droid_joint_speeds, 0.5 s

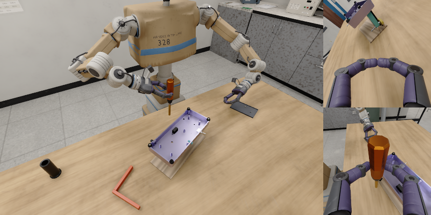R joints 44 59 -24 104 -69 24 145, 420 -222 284, 23 86 -46, 97 -26 0, 22, tips 0 -19 145, 0 19 146. L joints 57 34 -71 56 -46 40 79, 480 137 97, 12 -91 -40, -82 14 -55, 0, tips 0 8 129, 0 -6 130. Torso joints 506. Base. Camera 911 -528 717, -65 35 -68, 49 87 -2

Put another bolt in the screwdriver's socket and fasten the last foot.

[0.00, 0.00, 0.00, 0.00, 0.00, 0.00, 0.00, 0.94, 0.000, 0.000, 0.000, 0.000, 0.000, 0.000, 0.60, -0.19, -1.04, -0.32, 0.08, 0.33, -1.14, 0.93, 0.000, 0.009, -0.001, 0.000, -0.010, -0.001, 0.000, 0.000, 0.000, 0.000]
